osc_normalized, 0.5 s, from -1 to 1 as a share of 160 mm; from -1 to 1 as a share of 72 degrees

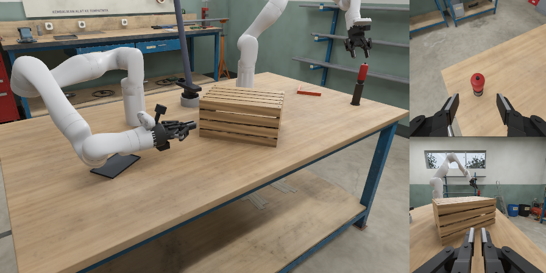R 481 -312 133, 0 100 0, 100 0 0, 11. L 453 745 251, 55 -28 -79, -48 -88 -1, 65. Camera 1245 -787 534, -73 52 -44, 58 82 0

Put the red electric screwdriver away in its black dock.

[0.000, 0.000, 0.000, 0.000, 0.000, 0.000, 0.74, -0.092, 0.045, 0.132, 0.000, 0.000, 0.000, -0.52]
